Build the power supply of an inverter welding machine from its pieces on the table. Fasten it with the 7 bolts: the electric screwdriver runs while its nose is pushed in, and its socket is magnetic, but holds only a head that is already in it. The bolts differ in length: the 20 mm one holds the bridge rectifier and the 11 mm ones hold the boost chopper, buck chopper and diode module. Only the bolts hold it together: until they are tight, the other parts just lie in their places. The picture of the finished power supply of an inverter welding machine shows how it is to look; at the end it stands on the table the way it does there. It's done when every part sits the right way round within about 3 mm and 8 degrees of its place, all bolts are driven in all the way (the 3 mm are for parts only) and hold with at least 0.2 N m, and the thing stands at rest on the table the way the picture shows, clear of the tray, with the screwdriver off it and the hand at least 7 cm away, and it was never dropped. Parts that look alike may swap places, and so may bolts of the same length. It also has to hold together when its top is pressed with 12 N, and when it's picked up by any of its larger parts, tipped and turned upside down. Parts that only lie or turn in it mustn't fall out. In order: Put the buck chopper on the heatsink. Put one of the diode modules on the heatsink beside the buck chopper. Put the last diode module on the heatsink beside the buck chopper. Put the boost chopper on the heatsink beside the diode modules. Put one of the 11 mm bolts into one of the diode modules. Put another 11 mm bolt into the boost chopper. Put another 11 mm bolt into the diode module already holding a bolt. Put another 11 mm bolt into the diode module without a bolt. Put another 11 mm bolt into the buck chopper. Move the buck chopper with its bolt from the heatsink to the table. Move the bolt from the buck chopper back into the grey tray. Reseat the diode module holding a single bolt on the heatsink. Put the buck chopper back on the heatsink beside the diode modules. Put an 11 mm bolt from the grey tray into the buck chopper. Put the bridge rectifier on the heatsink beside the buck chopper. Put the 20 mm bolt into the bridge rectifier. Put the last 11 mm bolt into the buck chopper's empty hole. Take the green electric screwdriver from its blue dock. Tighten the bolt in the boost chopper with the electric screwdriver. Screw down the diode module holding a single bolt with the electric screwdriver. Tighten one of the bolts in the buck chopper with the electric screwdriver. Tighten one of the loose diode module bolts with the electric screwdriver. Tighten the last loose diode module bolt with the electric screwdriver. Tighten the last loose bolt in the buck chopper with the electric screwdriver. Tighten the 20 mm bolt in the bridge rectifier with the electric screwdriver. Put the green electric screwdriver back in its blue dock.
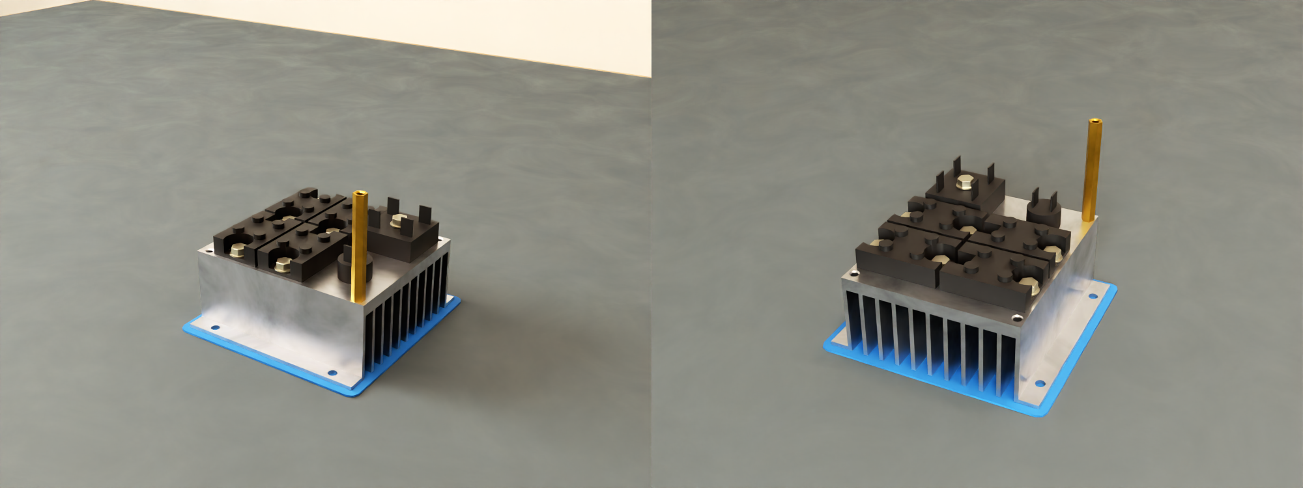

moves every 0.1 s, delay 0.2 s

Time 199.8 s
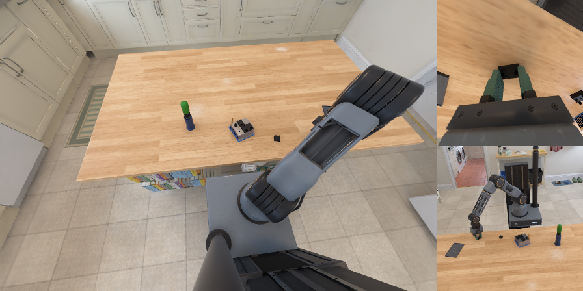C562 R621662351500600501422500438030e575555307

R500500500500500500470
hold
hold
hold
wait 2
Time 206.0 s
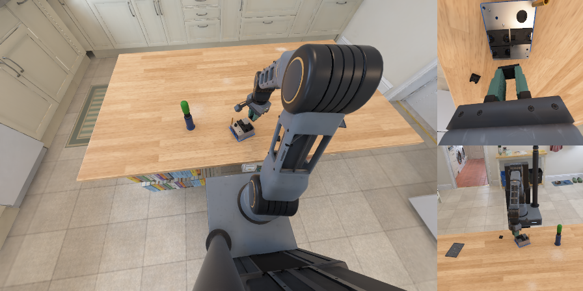C562 R538643366500600501445499584020e537539300

R496508503500502501500
R500506501
R501504501
hold
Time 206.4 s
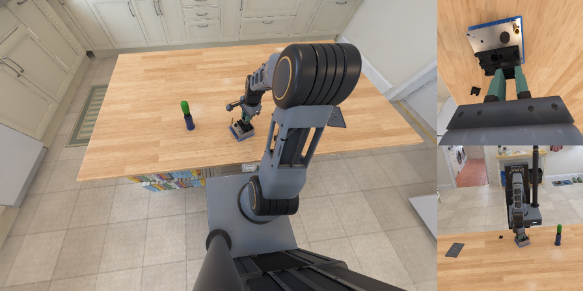C562 R533648368499600500454500589020e535542304

R500501501
hold
hold
hold
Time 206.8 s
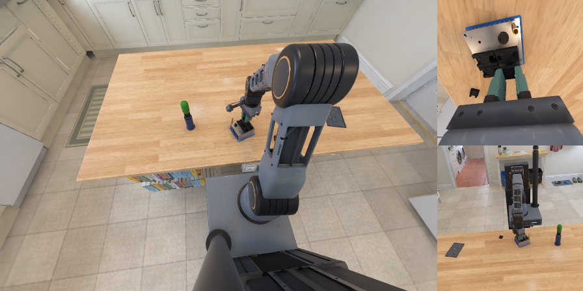C562 R533649368499600500454499589020e535542305

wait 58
R500501500
R500502500500500499500
R500504500
R500505500
R500506500
R500506500
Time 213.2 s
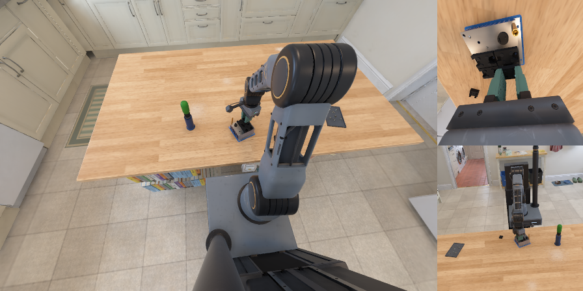C562 R533650368500600500454500589020e535542306

R500504501
R500503501
hold
R500502500
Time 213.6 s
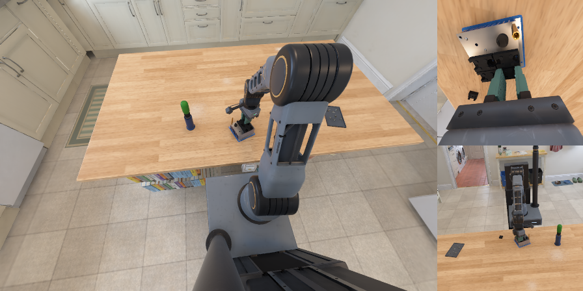C562 R533652368500600500454500589020e535543308

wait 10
R500501500
R500500500500500500514
R500499500500500500508
hold
hold
hold
